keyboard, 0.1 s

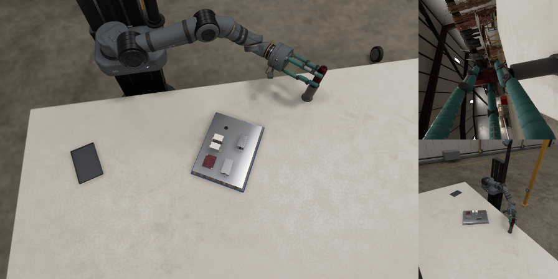R 403 848 625, 80 -2 -60, -29 87 -41, 45. Base. Camera 1002, -2 92 40, 100 2 0

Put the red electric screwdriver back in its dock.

> f2 x15
